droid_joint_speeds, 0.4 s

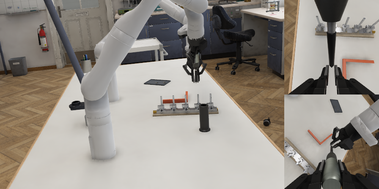R joints 4 37 -44 83 4 46 91, 513 72 257, 6 51 -86, 75 54 38, 32. L joints -31 53 -57 95 21 49 72, 527 181 121, -5 -44 -90, -99 12 0, 14. Camera 217 -1520 623, 1 95 -31, 99 -4 -10

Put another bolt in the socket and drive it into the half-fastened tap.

[-0.01, -0.01, -0.01, -0.02, -0.01, 0.03, 0.01, 0.74, -0.02, -0.02, -0.01, 0.00, -0.01, 0.02, 0.00, 0.84]
